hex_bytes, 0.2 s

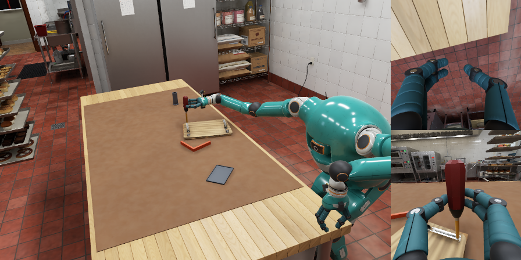R -115 758 1884, -92 0 -39, -39 -2 92, 24, tips 0 -21 145, 12 21 146, -12 20 147. L 430 838 832, 0 100 0, 100 0 6, 29, tips 0 24 145, 12 -22 146, -12 -23 146. Base. Camera 1669, -3 45 89, 100 7 0

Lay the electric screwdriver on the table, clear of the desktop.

8667F88007F17FE800EDC800800800800800800800800800800800800800800800C48800800800800800800800800800800800800
